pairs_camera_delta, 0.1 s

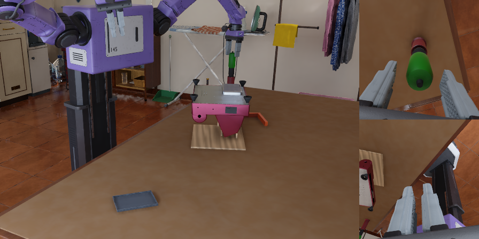R -180 -256 1151, 5 81 59, -95 22 -21, 14. L 283 -354 2128, -7 96 28, -55 -27 79, 62. Base. Camera 587, 1 -94 -33

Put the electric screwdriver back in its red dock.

R: position x=+0 y=+0 z=+0 | L: position x=+0 y=-29 z=-10 rotation rx=-0.1 ry=+0.0 rz=+0.1 | base forward=+0 left=+0 turn_left=+0.0
